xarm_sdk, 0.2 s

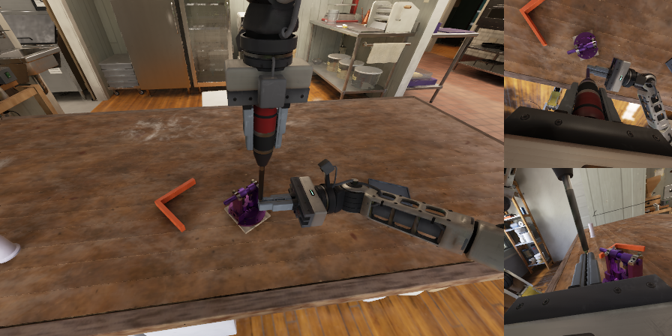R 412 -75 114, 1 100 2, 100 -1 -1, 2. L 412 -68 280, 1 1 -100, 0 -100 -1, 37. Base. Camera 124 -11 468, 75 -10 -65, -13 -99 0
right.set_servo_cartesian([411.5, -75.3, 114.0, -14.7, -88.7, -75.7])
right.set_gripper_position(13)
left.set_servo_cartesian([411.9, -68.2, 280.5, -179.6, -0.4, 0.2])
left.set_gripper_position(284)
base.move(0.0, 0.0, 0.0)

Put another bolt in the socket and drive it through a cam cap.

right.set_servo_cartesian([411.4, -75.3, 116.0, -10.9, -88.6, -79.6])
right.set_gripper_position(3)
left.set_servo_cartesian([411.8, -68.1, 281.3, -179.6, -0.5, 0.2])
left.set_gripper_position(0)
base.move(0.0, -0.1, 0.0)
